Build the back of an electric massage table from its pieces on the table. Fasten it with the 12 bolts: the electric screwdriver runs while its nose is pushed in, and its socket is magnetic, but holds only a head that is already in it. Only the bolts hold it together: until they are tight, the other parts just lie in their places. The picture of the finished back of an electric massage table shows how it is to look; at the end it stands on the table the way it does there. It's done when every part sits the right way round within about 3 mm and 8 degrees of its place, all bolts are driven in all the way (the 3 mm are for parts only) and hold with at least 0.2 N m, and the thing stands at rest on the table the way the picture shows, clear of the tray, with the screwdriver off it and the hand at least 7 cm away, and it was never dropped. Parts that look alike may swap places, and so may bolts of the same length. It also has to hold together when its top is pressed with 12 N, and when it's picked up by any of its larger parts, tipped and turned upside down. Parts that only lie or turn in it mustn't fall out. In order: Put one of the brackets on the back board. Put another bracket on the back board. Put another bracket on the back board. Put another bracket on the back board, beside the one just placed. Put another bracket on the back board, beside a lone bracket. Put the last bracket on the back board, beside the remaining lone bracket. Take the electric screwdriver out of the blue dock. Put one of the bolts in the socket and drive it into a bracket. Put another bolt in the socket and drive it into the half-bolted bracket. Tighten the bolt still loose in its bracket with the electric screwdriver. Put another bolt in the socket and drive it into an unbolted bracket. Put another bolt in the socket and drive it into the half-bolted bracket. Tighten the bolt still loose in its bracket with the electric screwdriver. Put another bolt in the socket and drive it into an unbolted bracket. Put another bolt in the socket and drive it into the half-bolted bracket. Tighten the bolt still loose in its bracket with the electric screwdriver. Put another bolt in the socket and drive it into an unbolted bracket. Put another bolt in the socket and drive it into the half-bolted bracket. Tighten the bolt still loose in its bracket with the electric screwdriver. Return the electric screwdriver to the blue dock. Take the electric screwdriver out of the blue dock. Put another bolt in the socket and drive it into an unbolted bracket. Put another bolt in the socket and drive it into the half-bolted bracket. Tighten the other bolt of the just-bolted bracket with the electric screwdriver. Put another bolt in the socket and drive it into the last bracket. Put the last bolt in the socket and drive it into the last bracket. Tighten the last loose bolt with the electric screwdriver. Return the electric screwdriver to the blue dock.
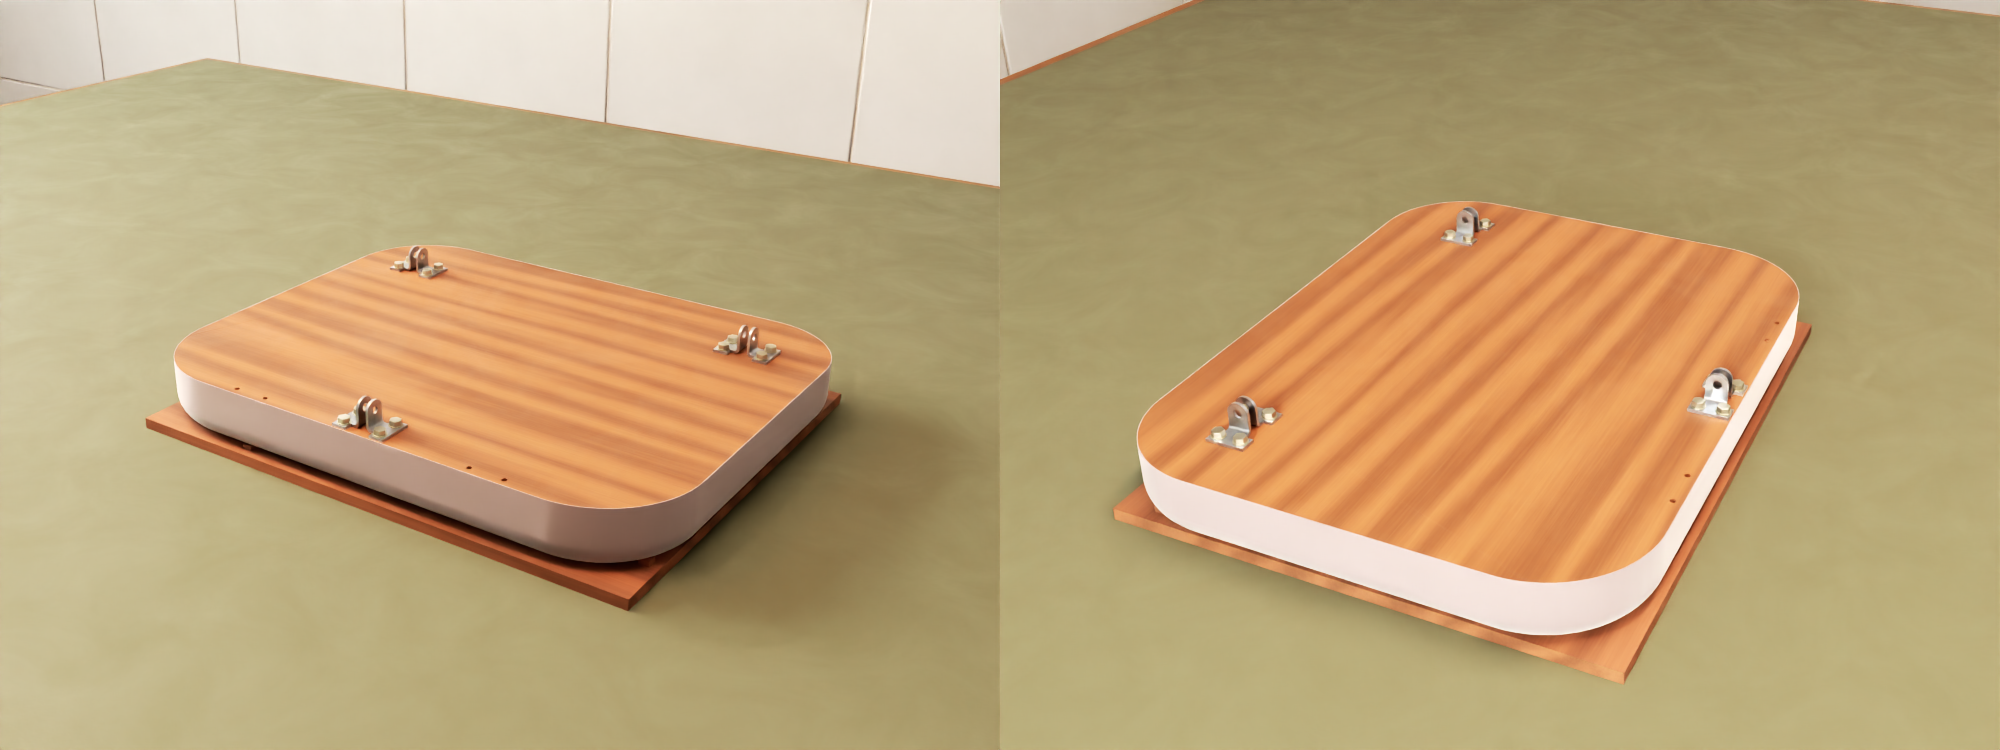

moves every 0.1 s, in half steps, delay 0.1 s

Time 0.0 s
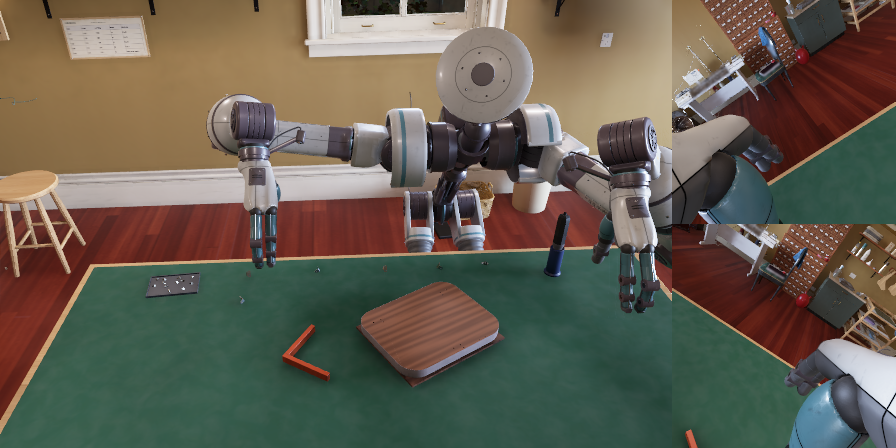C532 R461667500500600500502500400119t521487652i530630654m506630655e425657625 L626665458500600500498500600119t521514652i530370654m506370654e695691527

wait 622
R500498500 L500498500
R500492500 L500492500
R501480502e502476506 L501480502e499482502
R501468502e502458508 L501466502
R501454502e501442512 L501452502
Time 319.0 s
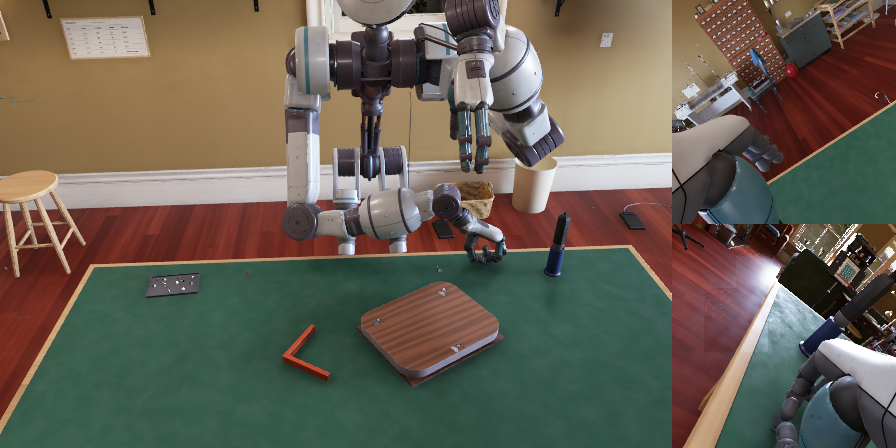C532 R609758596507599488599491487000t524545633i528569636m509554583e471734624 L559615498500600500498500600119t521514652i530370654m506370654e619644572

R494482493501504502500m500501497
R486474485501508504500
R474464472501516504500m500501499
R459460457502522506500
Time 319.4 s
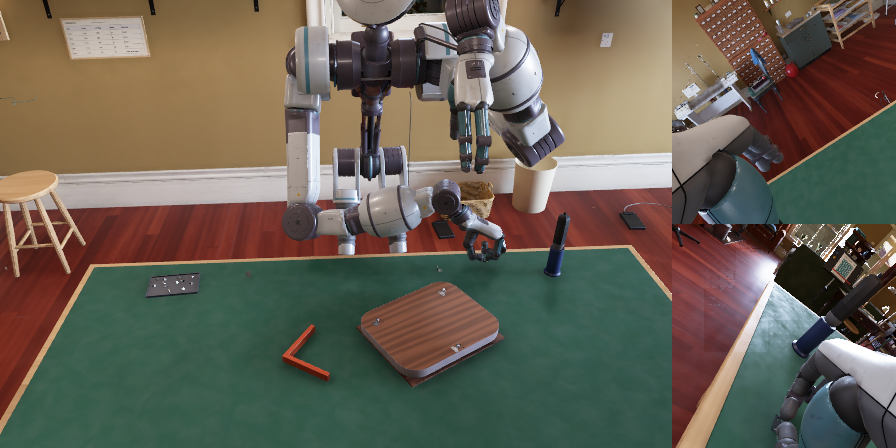C532 R606753593505599488598493481000t524545633i528569636m509555579e471733623 L559615498500600500498500600119t521514652i530370654m506370654e619644572

R445458443502530508500
R433462431502536508500
R430468426502540506500
R427472424499540504500
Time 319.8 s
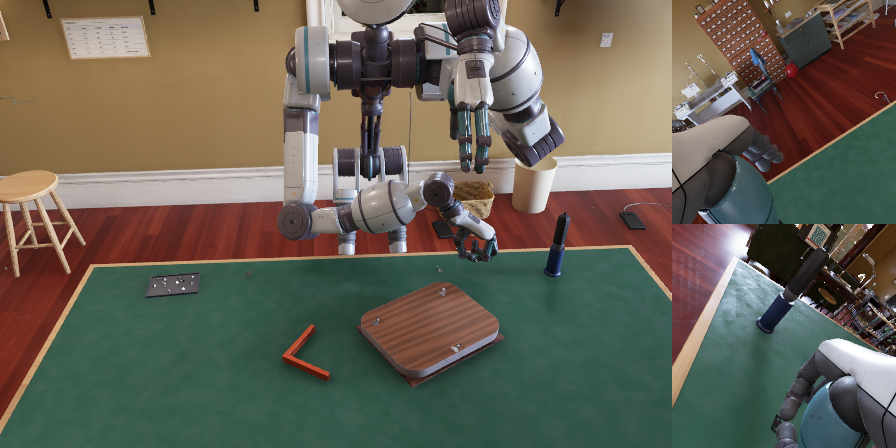C532 R593745580498599489591497458000t524545633i528569636m509556579e467732621 L559615498500600500498500600119t521514652i530370654m506370654e619644572

R428476426499540502500
R428480426496540501500
R429486428496540499500
R431488432495540497500
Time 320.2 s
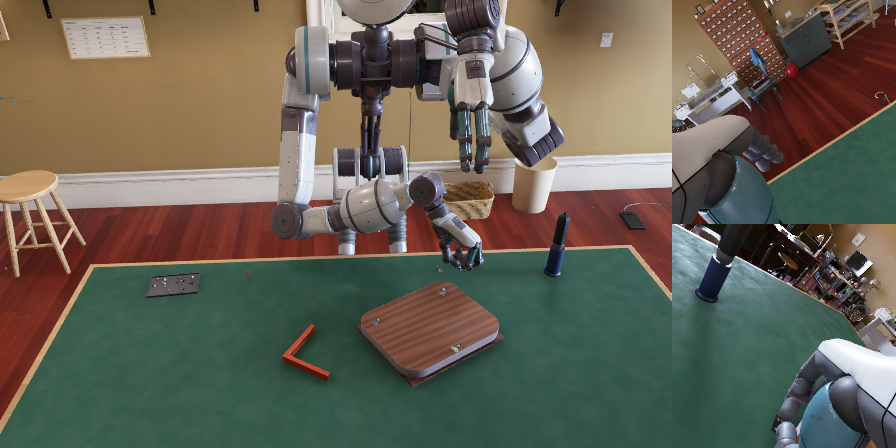C532 R580741567495599489578497437000t524545633i528569636m509556579e463732622 L559615498500600500498500600119t521514652i530370654m506370654e619644572

R440494440495536497500
R448500448493532498500
R461506463495524497500
R475506476496516499500
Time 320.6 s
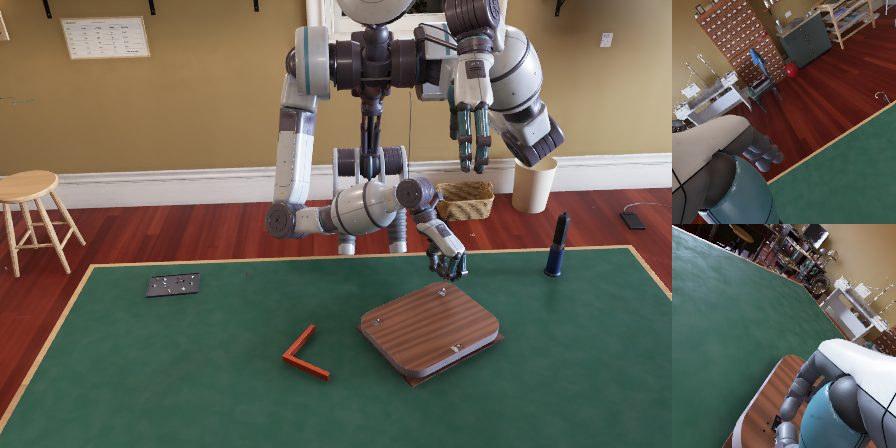C532 R568740554495599488559493420000t524545633i528569636m509556579e458733626 L559615498500600500498500600119t521514652i530370654m506370654e619644572

R488504487
R497502497498502501500
hold
hold
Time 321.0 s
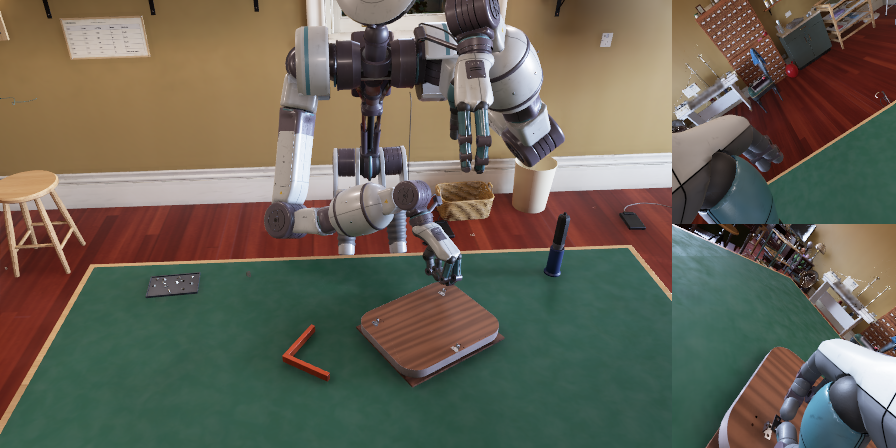C532 R566741553495599487556492418000t524545633i528569636m509556579e458733626 L559615498500600500498500600119t521514652i530370654m506370654e619644572

Re562542566
hold
hold
R499496496
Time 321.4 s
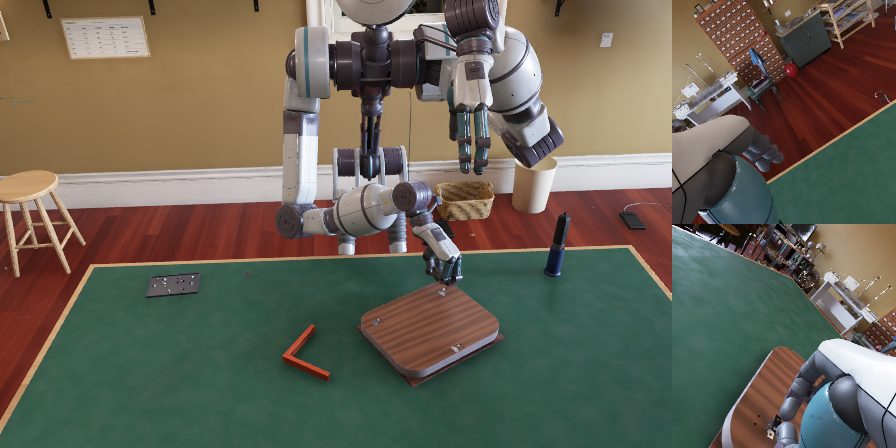C532 R566741553495599487556492418000t524545633i528569636m509556579e466739635 L559615498500600500498500600119t521514652i530370654m506370654e619644572

hold
hold
hold
hold
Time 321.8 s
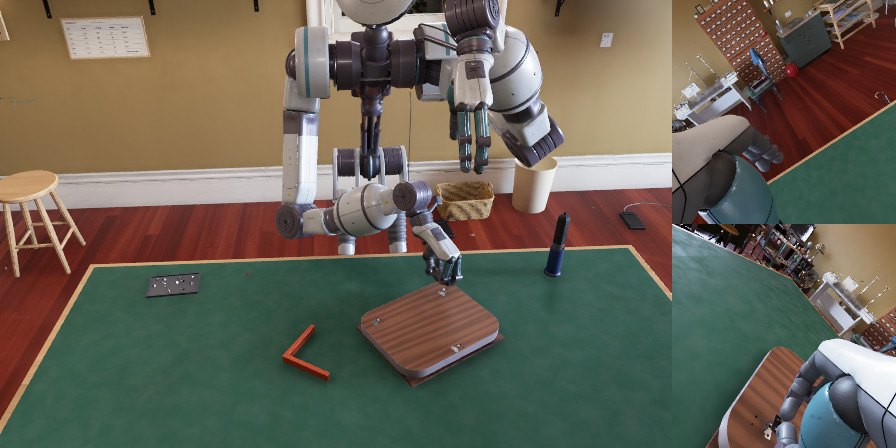C532 R566741553495599487556492418000t524545633i528569636m509556579e466739635 L559615498500600500498500600119t521514652i530370654m506370654e619644572

hold
hold
hold
hold
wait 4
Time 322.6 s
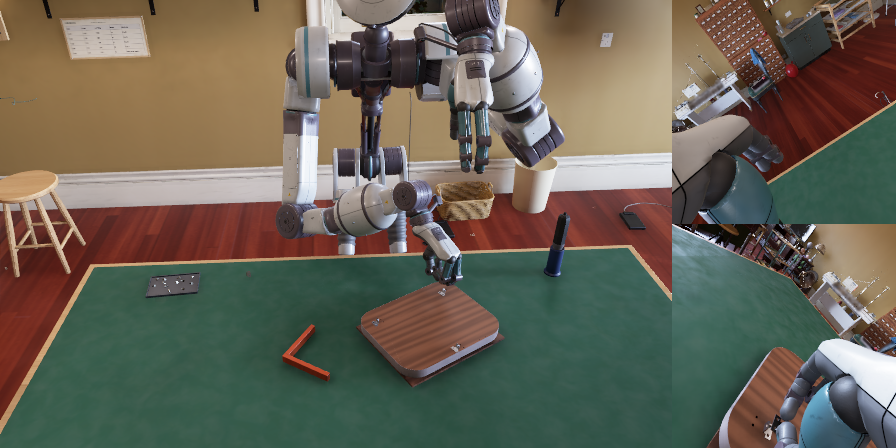C532 R566740553495599487556492418000t524545633i528569636m509556579e466739635 L559615498500600500498500600119t521514652i530370654m506370654e619644572

R502500499
R504500501
R511500501
R515504502
R517506502
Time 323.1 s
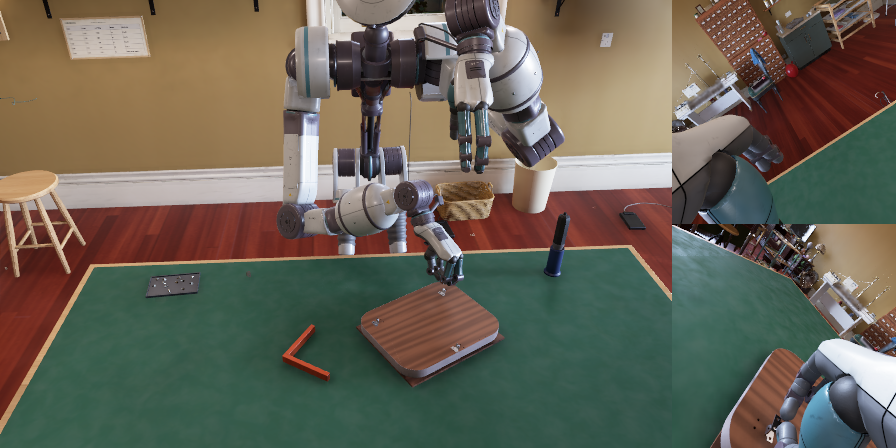C532 R568741553495599487556492418000t524545633i528569636m509556579e467739634 L559615498500600500498500600119t521514652i530370654m506370654e619644572

R517510502
R513514503
R509518502
R504518501
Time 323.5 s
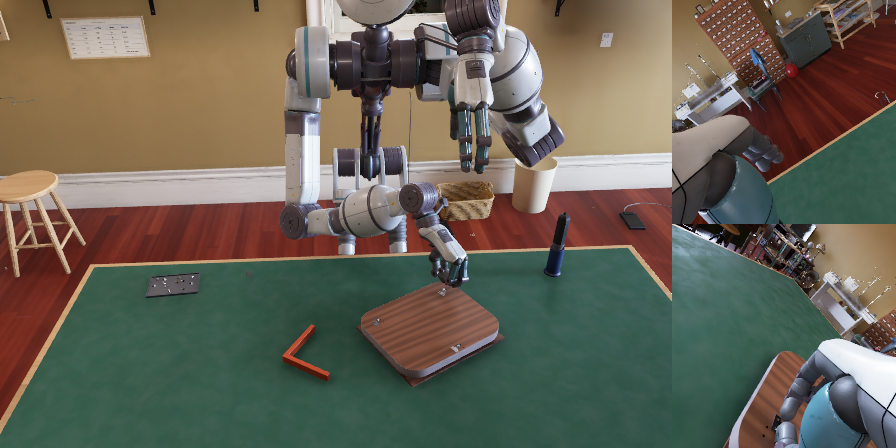C532 R571744553495599487556492418000t524545633i528569636m509556579e469739635 L559615498500600500498500600119t521514652i530370654m506370654e619644572

R502518499
R500518500
R498516501
R498512501
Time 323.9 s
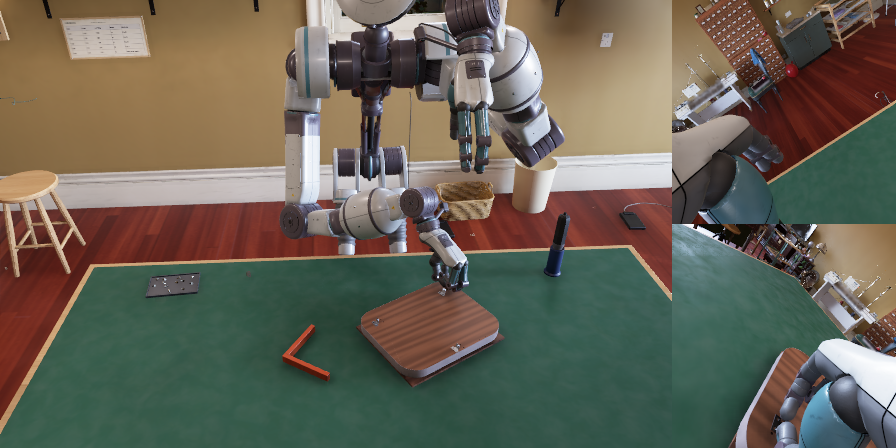C532 R571747553495599487556492418000t524545633i528569636m509556579e468740637 L559615498500600500498500600119t521514652i530370654m506370654e619644572

R500508500
hold
hold
Rt500502499i500498499
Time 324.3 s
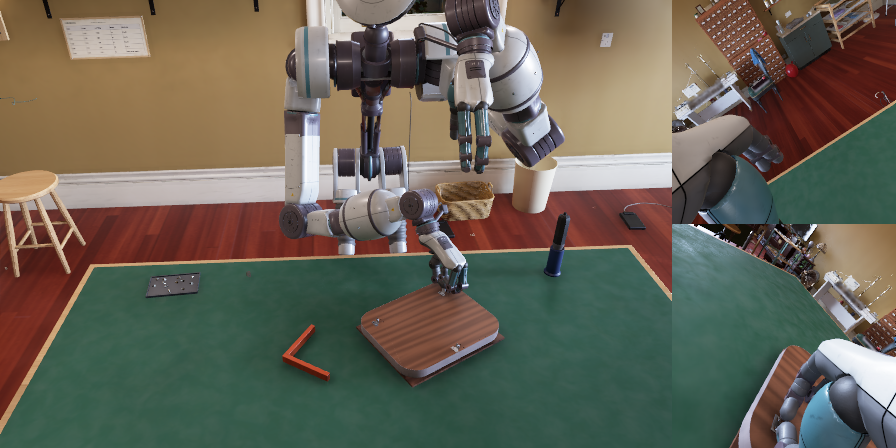C532 R571748553495599487556492418000t524545633i528569636m509556579e468740637 L559615498500600500498500600119t521514652i530370654m506370654e619644572

Rt500499500i500501500
hold
Ri500501500
Rt500498500i500503500m500499502
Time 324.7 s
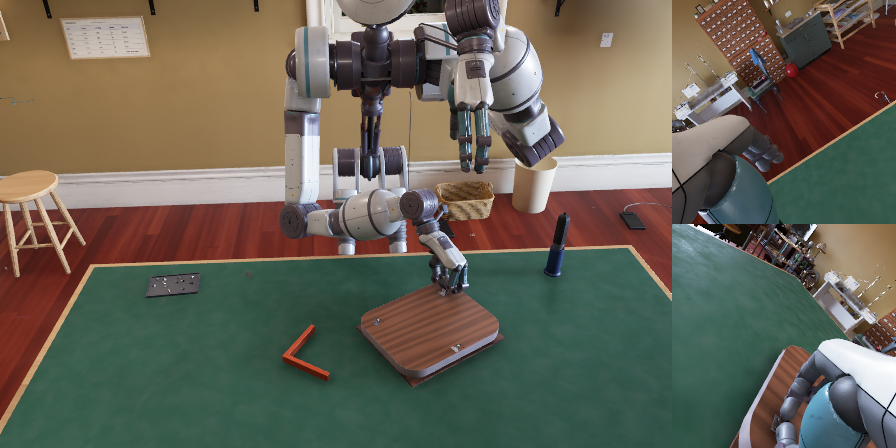C532 R571748553495599487556492418000t524544633i528570636m509556579e468740637 L559615498500600500498500600119t521514652i530370654m506370654e619644572

Rt500495500i499506500m500499507
Rt500493500i498508500m500498509
Rt500496500i499506500m500499509
Rm500500507
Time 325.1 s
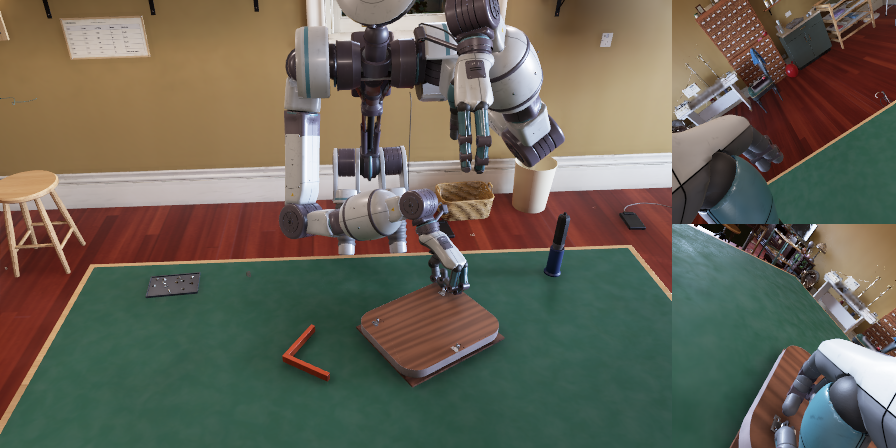C532 R571748553495599487556492418006t524538633i526577636m509554587e468740637 L559615498500600500498500600119t521514652i530370654m506370654e619644572

hold
hold
hold
R500496500
R500492500m500500501
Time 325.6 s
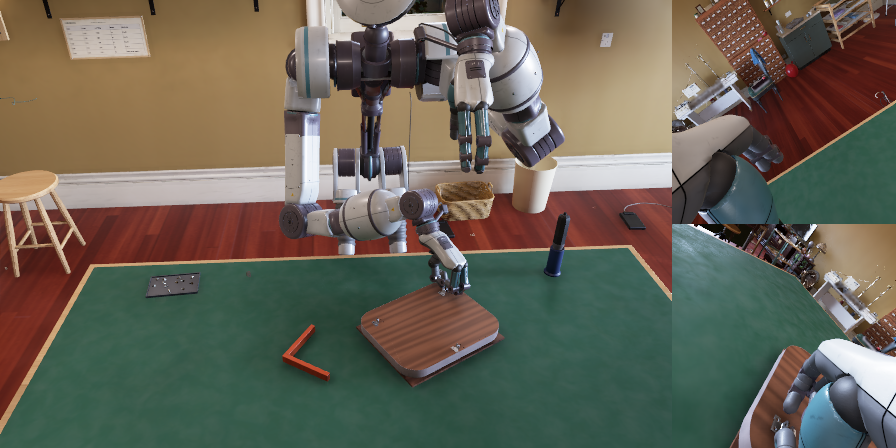C532 R571748553495599487556492418008t524538633i526579636m509554592e468740637 L559615498500600500498500600119t521514652i530370654m506370654e619644572

R496484499
R491478498
R485474498
R481474499
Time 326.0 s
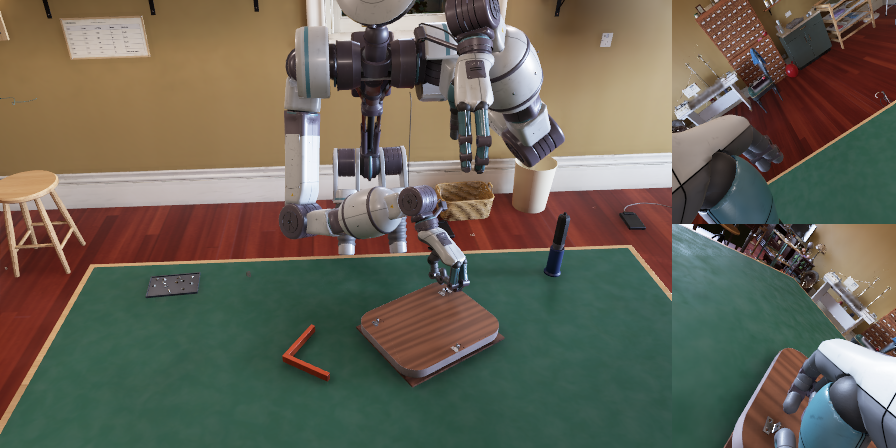C532 R570744553495599487556492418008t524538633i526579636m509554593e468740636 L559615498500600500498500600119t521514652i530370654m506370654e619644572

R483478498
R485486498
R491494498
R496498499
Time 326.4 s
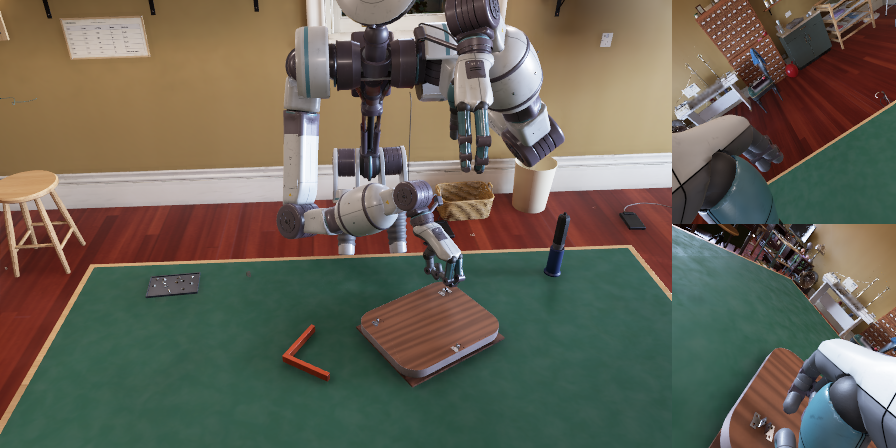C532 R566740553495599487556492418008t524538633i526579636m509554593e466739635 L559615498500600500498500600119t521514652i530370654m506370654e619644572

hold
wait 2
Re601538595
hold
hold
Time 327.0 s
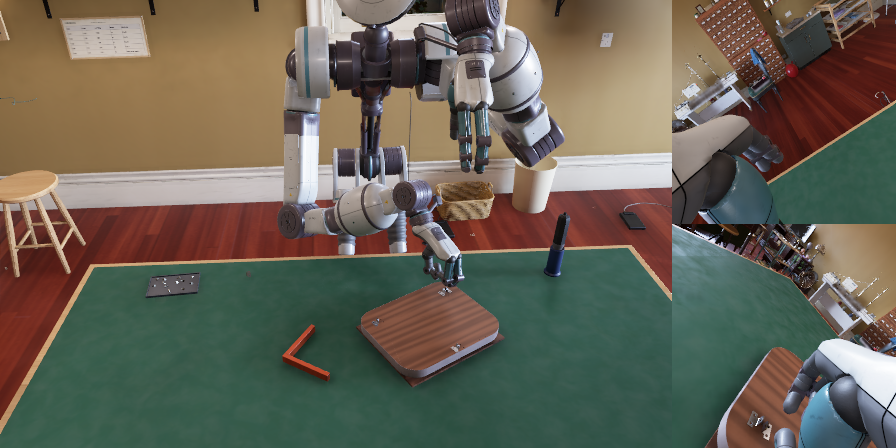C532 R566740553496599487557492418008t524538633i526579636m509554593e478744646 L558615497500600500498500600119t521514652i530370654m506370654e619644572

hold
hold
hold
hold
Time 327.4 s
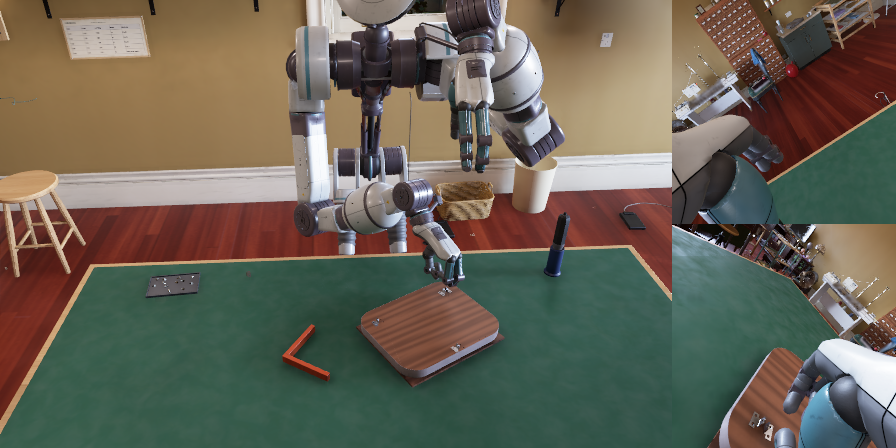C532 R566740553495599487556492418008t524538633i526579636m509554593e479744647 L559615498500600500498500600119t521514652i530370654m506370654e619644572

hold
hold
hold
hold
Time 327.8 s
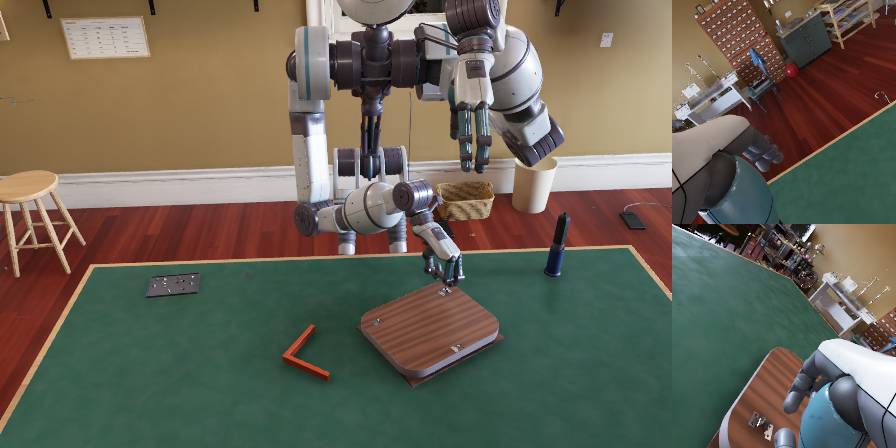C532 R566740553495599487556492418008t524538633i526579636m509554593e479744647 L559615498500600500498500600119t521514652i530370654m506370654e619644572

hold
hold
R500500500
hold
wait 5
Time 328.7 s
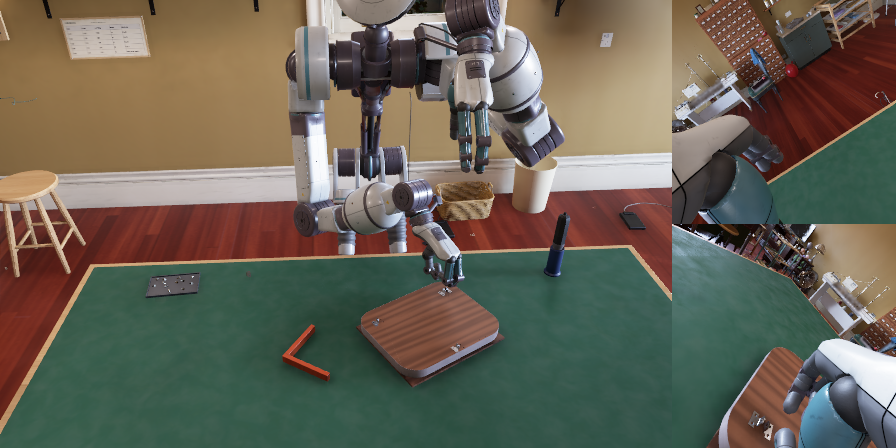C532 R566740553495599487556492418008t524538633i526579636m509554593e479744647 L559615498500600500498500600119t521514652i530370654m506370654e619644572

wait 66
R498500501t500502500i500498500
R490498503502498501500t500501500e484496488
R478494504505494503500t500502499i500497499m500500499e462492473
R455492508510488506500t501504498i501496498m500499496e424480450
R431492513514484506500e389468435
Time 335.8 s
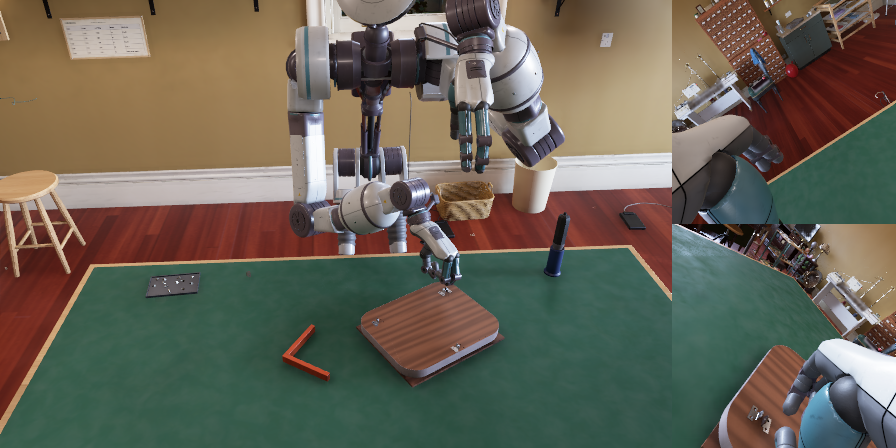C532 R563740554494599488559494419005t524540633i527576635m509554592e475743644 L559615498500600500498500600119t521514652i530370654m506370654e619644572

R409492517517480508500i500497499m500500496e358452429
R396494522519476509500t500502500m500500496e366454450
R390494524521474507500m500500496
R393498525520474505500t500502500i500499500m500500496
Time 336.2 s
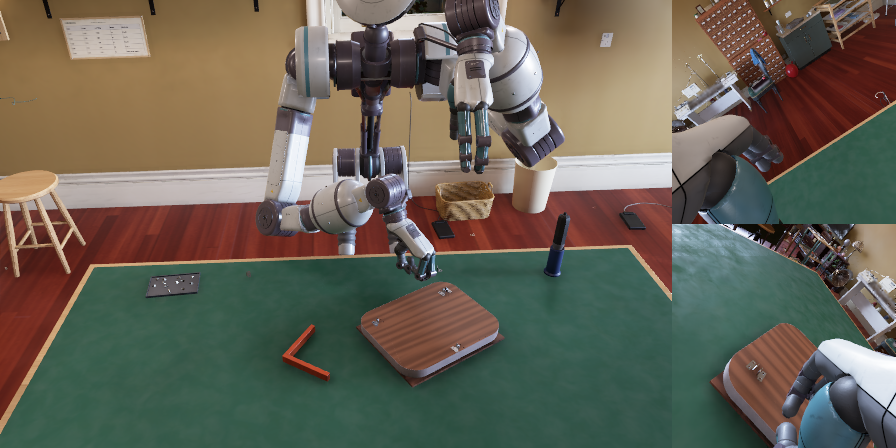C532 R542738559488599499572508431000t525544632i527573634m509553586e445734633 L559615498500600500498500600119t521514652i530370654m506370654e619644572

R394498523518474503500t500499502i500502502m500501507
R392502523515474502500
R390504524513476501500t499498501
R388504524510476499500
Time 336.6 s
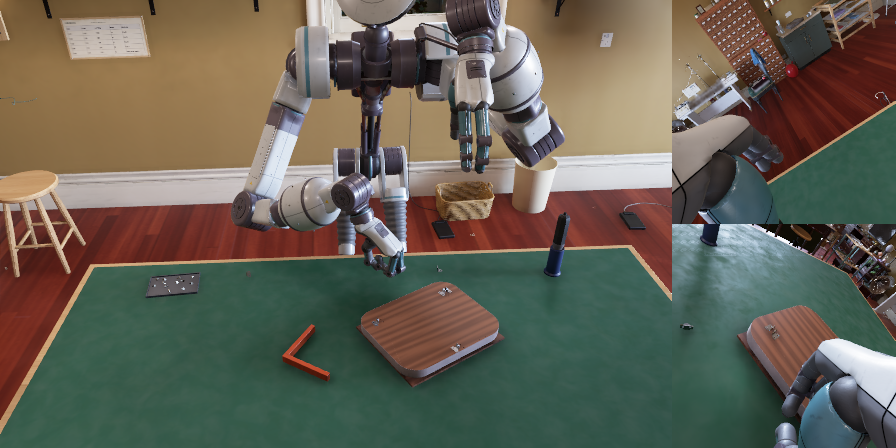C532 R523738563487599505582514444001t525543633i527574635m509554592e431730635 L559615498500600500498500600119t521514652i530370654m506370654e619644572

R389504526508476498500
R390506528503476497500
R391508526501476496500
R390510524501476496500e410454564
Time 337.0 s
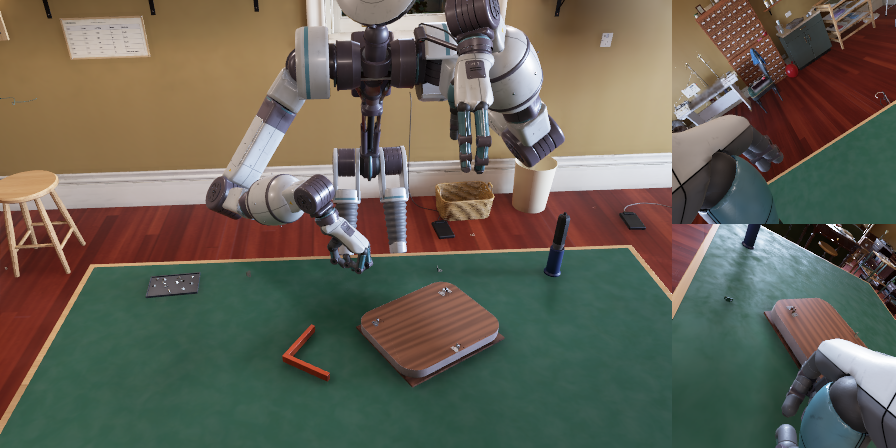C532 R498739569488599505591513461002t524542633i527575636m509554593e405720648 L559615498500600500498500600119t521514652i530370654m506370654e619644572

R390510524498476494500
R391510528496476495500
R392510530495476495500
R391512532492476494500e425436583
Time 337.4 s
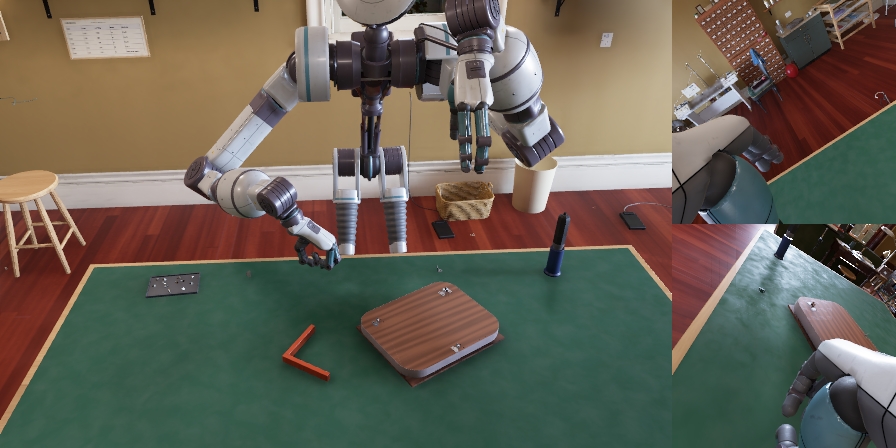C532 R476741575491600500597509477002t524542633i527575636m509554593e387708663 L559615498500600500498500600119t521514652i530370654m506370654e619644572

R390512530490478492500
R392512530488478493500
R393510527484476496500e454442583
R393512527484476496500e471458583
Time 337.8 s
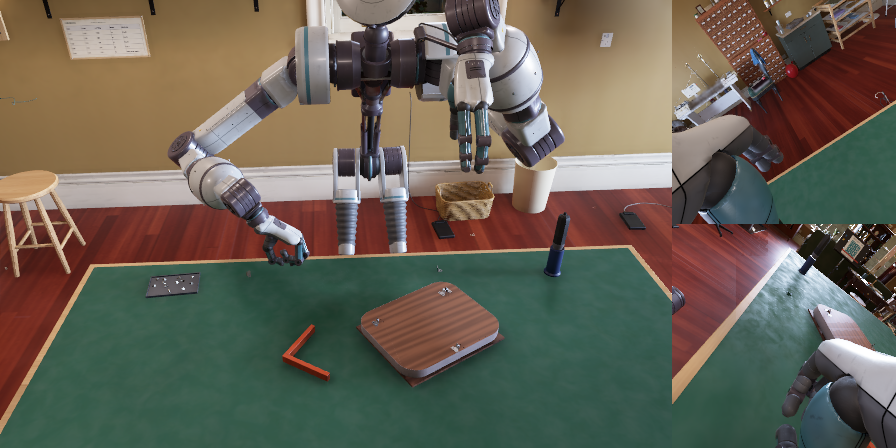C532 R457743580497600491600503491002t524542633i527575636m509554593e377697676 L559615498500600500498500600119t521514652i530370654m506370654e619644572

R392516530482476495500
R394520529482476495500
R407526525482478497500
R423526521484482496500
